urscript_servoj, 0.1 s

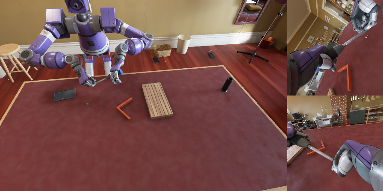R joints 97 37 -82 121 28 -58 112, 508 55 95, 4 67 -74, 100 -8 -1, 0, tips 17 41 106, 19 53 107, 6 45 63, -10 43 56. L joints 71 65 -42 128 33 -54 19, 554 215 142, 51 16 -85, -73 60 -33, 0, tips 19 -67 115, 21 -74 125, 5 -43 121, -13 -61 121. Torso joints 332. Base. Camera 1299 254 789, -67 12 -73, 16 99 2
servoj([1.6950, 0.6461, -1.4263, 2.1041, 0.4803, -1.0111, 1.9535]) # right
rq_move(255) # right
set_thumb([0.017, 0.041, 0.106]) # right
set_index([0.019, 0.053, 0.107]) # right
set_middle([0.006, 0.045, 0.063]) # right
set_ring([-0.010, 0.043, 0.056]) # right
servoj([1.2357, 1.1362, -0.7291, 2.2393, 0.5687, -0.9409, 0.3370]) # left
rq_move(255) # left
set_thumb([0.019, -0.067, 0.115]) # left
set_index([0.021, -0.074, 0.125]) # left
set_middle([0.005, -0.043, 0.121]) # left
set_ring([-0.013, -0.061, 0.121]) # left
set_torso([0.332])
set_base([0.000, 0.000, 0.0000])

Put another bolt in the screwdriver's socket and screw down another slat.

servoj([1.7472, 0.6565, -1.4341, 2.0490, 0.6827, -0.9304, 1.8575]) # right
set_thumb([0.019, 0.044, 0.105]) # right
set_index([0.020, 0.047, 0.103]) # right
set_ring([-0.010, 0.043, 0.057]) # right
servoj([1.2396, 1.1362, -0.7277, 2.2423, 0.5738, -0.9454, 0.3375]) # left
set_thumb([0.021, -0.094, 0.093]) # left
set_index([0.022, -0.065, 0.124]) # left
set_middle([0.005, -0.036, 0.117]) # left
set_base([0.000, 0.000, 0.0001])
